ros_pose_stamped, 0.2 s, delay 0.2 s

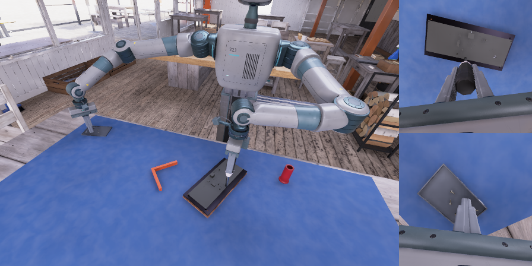R 428 -806 22, 0 0 -100, 79 -62 0, 0. L 576 49 159, 0 -1 -100, -100 6 0, 32. Base. Camera 1121 57 726, -77 -20 -61, -29 96 4
right_pose: {position: {x: 0.4277, y: -0.8055, z: 0.0219}, orientation: {x: -0.900, y: -0.437, z: 0.001, w: 0.002}}
right_gripper: {position: 0.0000}
left_pose: {position: {x: 0.5763, y: 0.0490, z: 0.1592}, orientation: {x: 0.685, y: -0.728, z: 0.002, w: 0.003}}
left_gripper: {position: 0.0321}
base: {forward: 0.0000, left: 0.0000, turn_left: 0.000}

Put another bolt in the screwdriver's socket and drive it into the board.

right_pose: {position: {x: 0.4175, y: -0.8102, z: 0.0283}, orientation: {x: -0.899, y: -0.437, z: 0.001, w: 0.003}}
right_gripper: {position: 0.0001}
left_pose: {position: {x: 0.5762, y: 0.0489, z: 0.1543}, orientation: {x: 0.686, y: -0.728, z: 0.001, w: -0.002}}
left_gripper: {position: 0.0222}
base: {forward: 0.0001, left: 0.0000, turn_left: 0.000}
